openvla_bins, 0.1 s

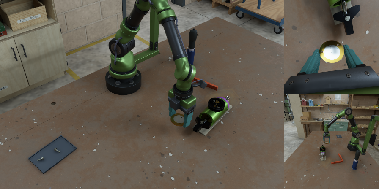R 142 89 1101, 0 74 67, 65 51 -57, 65. Camera 871, 0 -76 -65

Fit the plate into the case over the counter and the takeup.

143 118 130 130 120 121 160
